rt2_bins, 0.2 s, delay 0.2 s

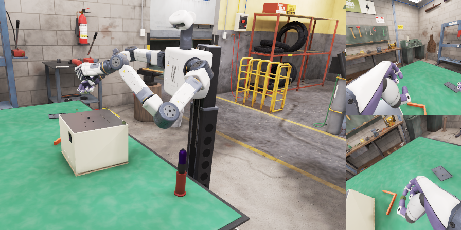R 574 -239 215, 25 77 -58, 85 -46 -25, 4, tips 18 32 107, 18 59 107, 6 45 64, -10 42 58, -22 41 52. L 620 33 363, 23 -64 -74, -92 11 -38, 13, tips 17 -27 107, 17 -67 108, 6 -44 74, -10 -40 66, -22 -39 60. Base. Camera 836 1414 655, -43 -84 -32, -90 44 5

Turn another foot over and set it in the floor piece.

0 133 145 150 153 136 137 255 128 128 128 128 128 128 128 128 128 128 128 128 128 128 128 129 121 131 110 125 121 220 128 128 128 128 128 128 128 128 128 128 128 128 128 128 128 128 128 128
